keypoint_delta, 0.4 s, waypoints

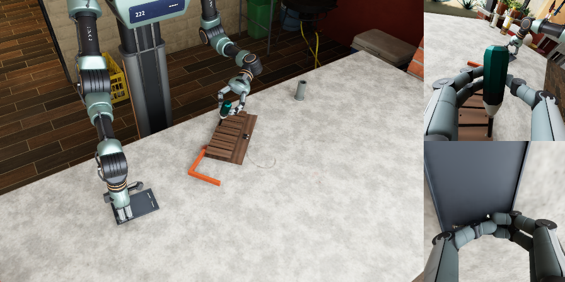R -305 962 601, -6 99 -15, 58 -9 -81, 0, tips 0 -6 128, 12 5 129, -12 4 130. L 54 784 971, -48 30 -83, -87 -32 38, 27, tips 0 23 145, 12 -21 147, -12 -22 146. Base. Camera 964, 0 70 71, 100 0 0

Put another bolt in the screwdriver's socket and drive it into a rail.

R502480505507500502506499501t500501500i500499499m500498499 L501494500512503493486493505t500473488i500523491m500522491 B500500500
